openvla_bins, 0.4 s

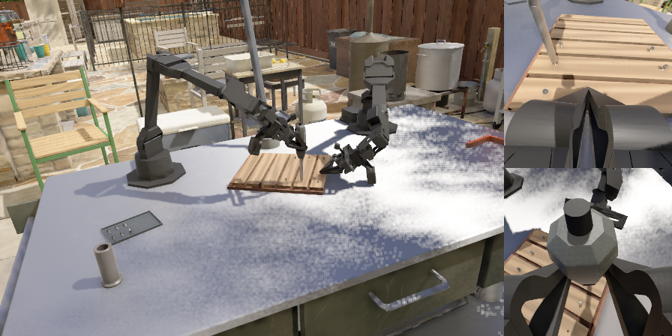R 153 -68 1175, 74 53 40, 21 39 -90, 31. L 233 12 1248, -74 48 47, 28 -41 87, 0. Camera 574, -8 -91 -41

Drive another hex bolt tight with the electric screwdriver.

128 128 128 128 128 128 103 128 128 128 128 128 128 0
